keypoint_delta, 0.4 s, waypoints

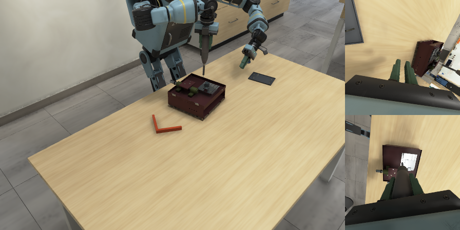R 166 674 1416, 0 100 0, 96 0 -27, 36. L 423 903 1618, -49 69 -53, -47 -72 -51, 13. Base. Camera 1768, 0 62 78, 100 0 0

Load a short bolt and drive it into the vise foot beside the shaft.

R501502500534500490465500510 L519496498550554530524533556 B500500500
